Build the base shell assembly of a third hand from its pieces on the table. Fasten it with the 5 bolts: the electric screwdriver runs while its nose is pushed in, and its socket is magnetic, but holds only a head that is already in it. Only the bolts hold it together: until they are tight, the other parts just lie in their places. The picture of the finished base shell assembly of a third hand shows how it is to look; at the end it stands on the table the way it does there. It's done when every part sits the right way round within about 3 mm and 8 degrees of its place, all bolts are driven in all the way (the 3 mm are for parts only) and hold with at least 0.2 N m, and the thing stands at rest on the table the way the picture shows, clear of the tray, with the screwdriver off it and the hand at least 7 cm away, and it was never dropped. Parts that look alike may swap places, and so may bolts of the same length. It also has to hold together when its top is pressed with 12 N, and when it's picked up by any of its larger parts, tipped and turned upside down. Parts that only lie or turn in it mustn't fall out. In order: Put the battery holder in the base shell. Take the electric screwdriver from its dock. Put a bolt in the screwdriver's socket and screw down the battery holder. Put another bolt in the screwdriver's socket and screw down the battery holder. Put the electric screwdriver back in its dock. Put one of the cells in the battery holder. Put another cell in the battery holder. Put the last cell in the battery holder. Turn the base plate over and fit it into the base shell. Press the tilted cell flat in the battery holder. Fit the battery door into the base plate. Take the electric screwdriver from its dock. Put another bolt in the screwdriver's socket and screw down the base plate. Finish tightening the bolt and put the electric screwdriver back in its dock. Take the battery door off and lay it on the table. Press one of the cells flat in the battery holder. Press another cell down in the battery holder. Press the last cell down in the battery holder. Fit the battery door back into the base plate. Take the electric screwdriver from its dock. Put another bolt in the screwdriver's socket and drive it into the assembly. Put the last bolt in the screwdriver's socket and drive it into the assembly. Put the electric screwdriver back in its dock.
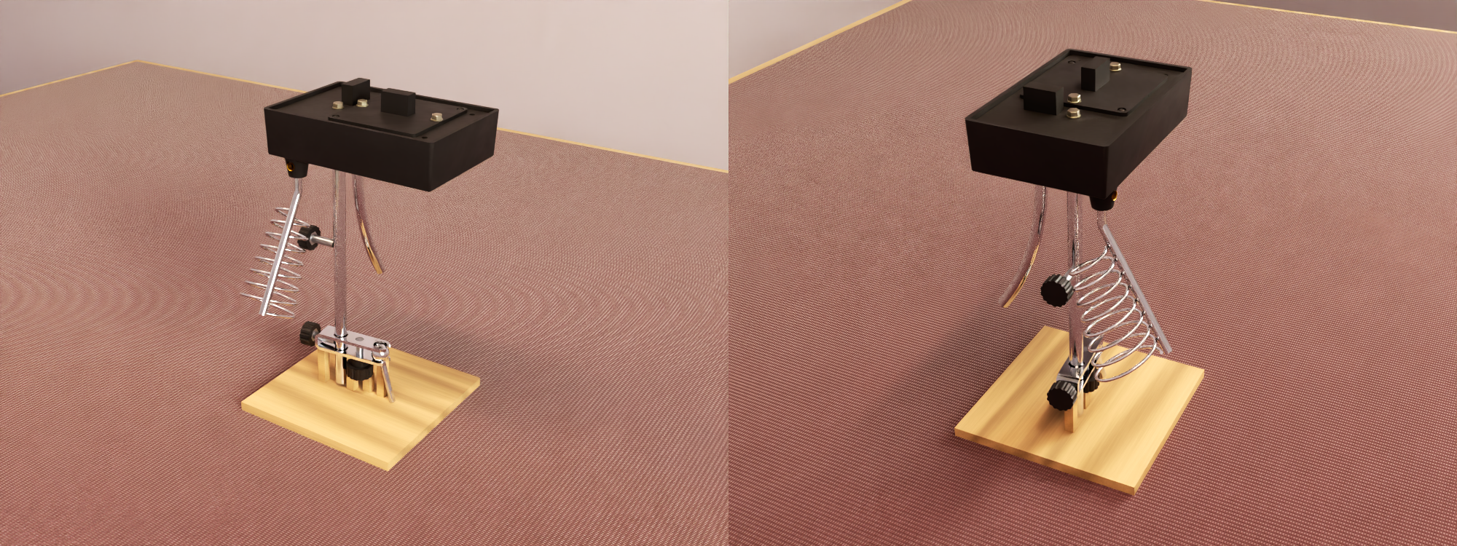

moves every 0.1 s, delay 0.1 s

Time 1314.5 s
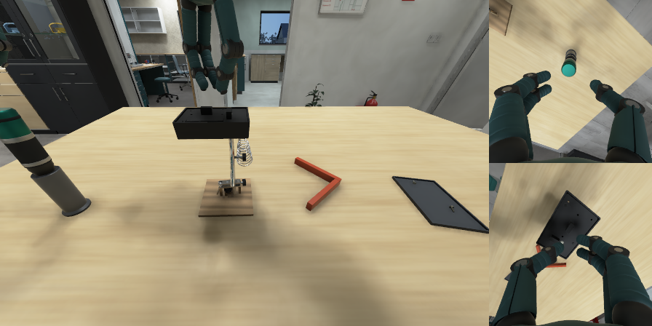C535 R489510322499600502436498577019t500481645i512517647m488517647e557468292 L408501312503600499414502449060t500539646i512462646m488463646e370448248 E500535

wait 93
R505497499e506494501 L501505500t500497500i500502500m500502500
R513492499e514487501 L502513501499500501500t500494499i500505500m500504500
R525491497 L502520502498500502500t500489498i500508499m500508499
R539495494e540494497 L503523503499500502500t500501500i500501500m500500501
R549500493499500500500e549490494 L503524501499500502500i500498500m500498500
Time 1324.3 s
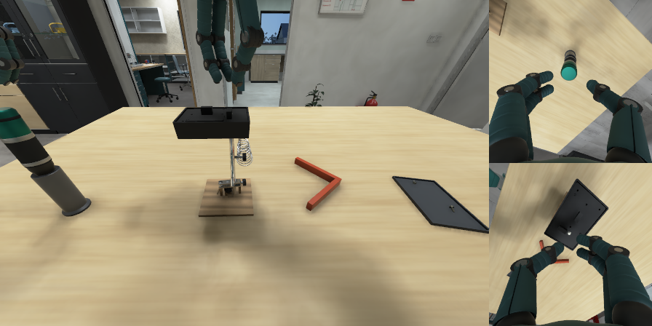C535 R495507321499600502436497577019t500481645i512517647m488517647e564465292 L408506312501600497414500449050t500534645i512466646m488466646e371450249 E500535

R551501493 L501525499t500506501
R550501493499500499500e546497487 L499526499m500498500
R550501493 L499526499
R550499494 L499525499
R551500493 L500526498
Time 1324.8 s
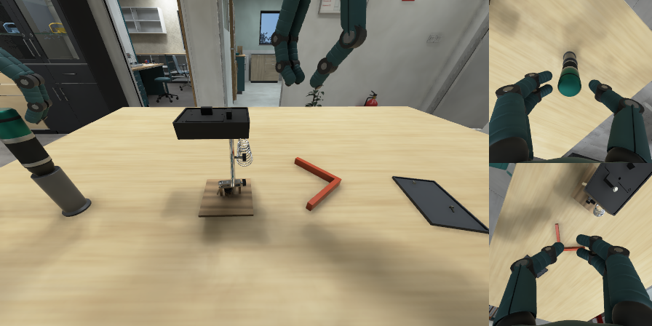C535 R525507316499600502436498577019t500481645i512517647m488517647e590462286 L409522312499600496414498449056t500537645i512465646m488464646e371455251 E500535

R551500493499500499500 L500524498
R551500494 L500521498
R550499495 L500515499
R547499494 L500507500
R541500494499500499500
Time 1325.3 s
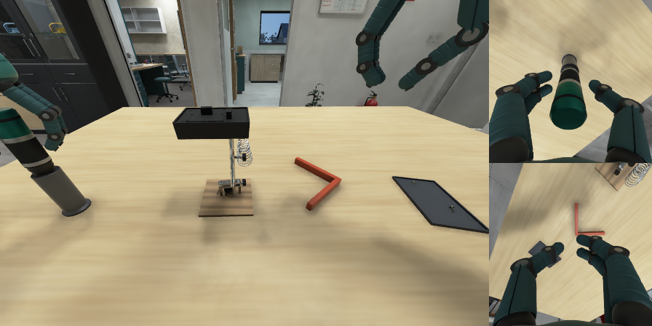C535 R553507313500600501436499577019t500481645i512517647m488517647e612462272 L409533312499600496414498449056t500537645i512465646m488464647e370459251 E500535

R532500495e519493480
R520500497
R508500499
hold
hold
